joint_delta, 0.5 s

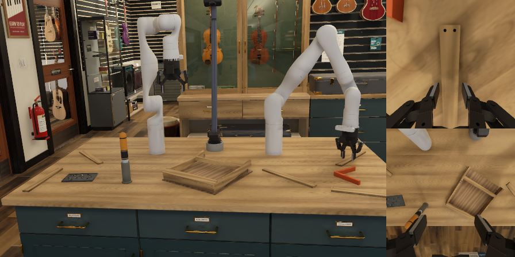R joints 19 2 -12 87 0 90 149, 340 -161 400, 0 0 -100, 0 100 0, 85. L joints -68 36 5 120 -8 25 119, 177 691 30, 0 0 -100, -63 -78 0, 44. Camera 2002 176 633, -96 -14 -24, -14 99 -4

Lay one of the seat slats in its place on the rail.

L500505498501499494499478
